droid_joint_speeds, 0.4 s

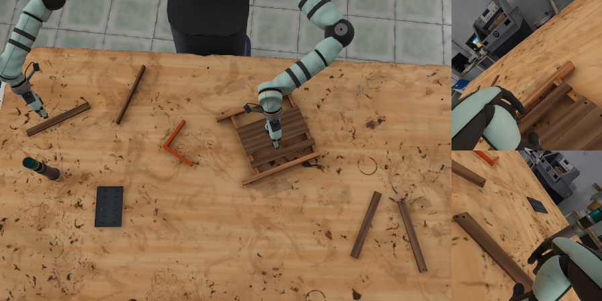R joints 36 76 -31 50 138 -69 -47, 511 -591 56, 0 0 -100, 87 50 0, 22, tips 14 15 91, 14 64 92, 5 37 62. L joints 77 63 -77 100 69 -83 118, 592 252 89, 3 -6 -100, -89 -45 0, 20, tips 13 -17 90, 14 -62 91, 5 -37 62. Torso joints 205. Base. Camera 999 103 1466, -25 -1 -97, -5 100 1

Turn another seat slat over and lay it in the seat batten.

[0.07, -0.09, -0.03, -0.09, -0.06, 0.01, -0.02, 0.72, 0.000, 0.000, 0.000, 0.000, 0.000, 0.000, 0.000, 0.000, 0.000, 0.00, 0.00, 0.00, 0.00, 0.00, 0.00, 0.00, 0.75, 0.000, 0.000, 0.000, 0.000, 0.000, 0.000, 0.000, 0.000, 0.000, 0.000, 0.000, 0.000, 0.000]
